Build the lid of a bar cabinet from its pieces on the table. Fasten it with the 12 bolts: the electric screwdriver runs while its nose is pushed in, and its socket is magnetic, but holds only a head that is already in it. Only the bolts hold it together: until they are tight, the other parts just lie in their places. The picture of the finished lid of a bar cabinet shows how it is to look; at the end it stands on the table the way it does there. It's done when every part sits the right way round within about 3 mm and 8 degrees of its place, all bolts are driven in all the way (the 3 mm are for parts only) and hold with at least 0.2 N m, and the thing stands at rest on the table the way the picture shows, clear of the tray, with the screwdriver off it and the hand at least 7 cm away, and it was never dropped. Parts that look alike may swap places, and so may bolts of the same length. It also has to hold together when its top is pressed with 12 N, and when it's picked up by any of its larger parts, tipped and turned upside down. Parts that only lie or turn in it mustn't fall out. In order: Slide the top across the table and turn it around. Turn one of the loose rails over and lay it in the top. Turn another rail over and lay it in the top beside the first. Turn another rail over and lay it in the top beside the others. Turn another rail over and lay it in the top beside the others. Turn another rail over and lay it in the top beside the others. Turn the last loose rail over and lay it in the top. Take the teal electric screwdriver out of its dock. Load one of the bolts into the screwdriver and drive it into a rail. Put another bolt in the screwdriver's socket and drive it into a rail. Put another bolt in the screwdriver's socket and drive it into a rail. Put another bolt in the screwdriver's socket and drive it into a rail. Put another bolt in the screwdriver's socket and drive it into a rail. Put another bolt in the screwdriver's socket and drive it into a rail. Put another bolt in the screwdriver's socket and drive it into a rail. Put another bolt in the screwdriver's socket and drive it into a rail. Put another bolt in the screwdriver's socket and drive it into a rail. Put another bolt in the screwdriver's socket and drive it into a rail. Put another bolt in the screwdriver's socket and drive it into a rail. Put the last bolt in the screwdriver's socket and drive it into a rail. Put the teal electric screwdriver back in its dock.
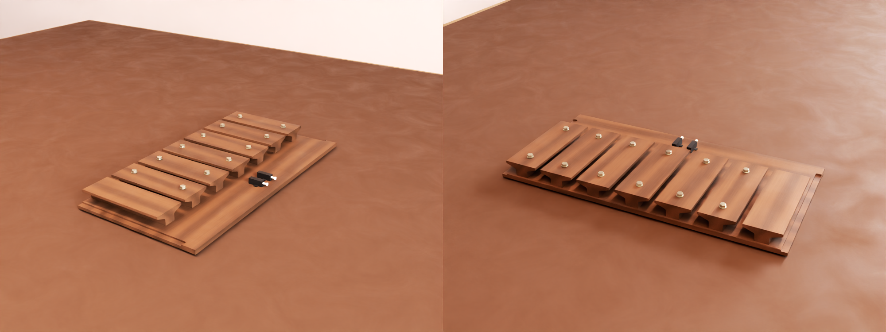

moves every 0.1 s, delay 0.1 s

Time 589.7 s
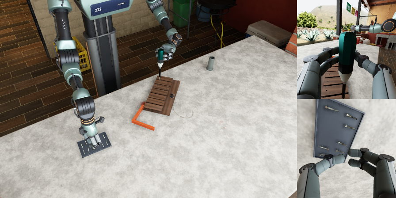C545 R432730402497599485574492434006t500488630i512511631m488511631e400663483 L518691529455493411411499546027t500523645i512479646m488479646e510661644

hold
hold
hold
hold
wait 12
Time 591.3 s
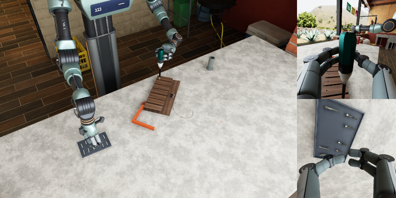C545 R432730402497599485574491434006t500488630i512511631m488511631e400663483 L518691529455493411411499546027t500523645i512479646m488479646e510661644

hold
hold
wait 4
L499499501
L498500500
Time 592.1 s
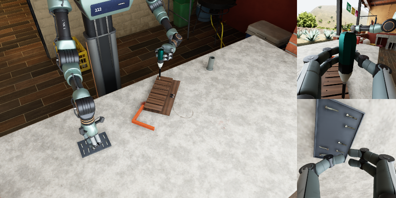C545 R432730402497599485574491434006t500488630i512511631m488511631e400663483 L518691529455493411411499546027t500523645i512479646m488479646e510661644

L497501500
L496501499
L495501499
L494502498
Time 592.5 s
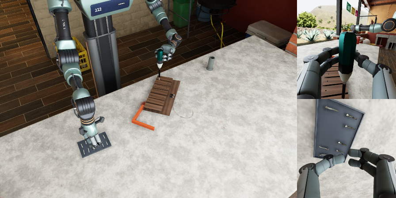C545 R432730402497599485574491434006t500488630i512511631m488511631e400663483 L517692528455492411411499545027t500523645i512479646m488479646e509662643

L495502499
L495501499
L497501500
L498503500
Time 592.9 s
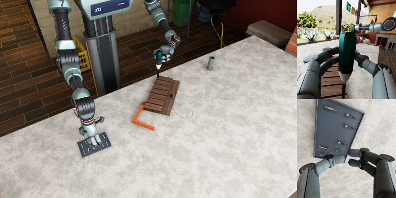C545 R432730402497599485574491434006t500488630i512511631m488511631e400663483 L515693527455492411411499545027t500523645i512479646m488479646e507663642

L499504501
L499504501
L499503500
L499504500
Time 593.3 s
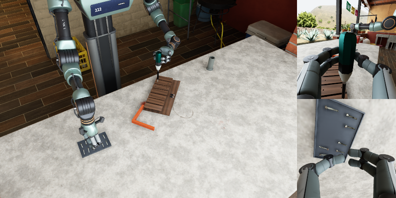C545 R432730402497599485574491434006t500488630i512511631m488511631e400663483 L515695527455492411411499546027t500523645i512479646m488479646e505665641

L499504500
L500505501
L500504501
L500505501
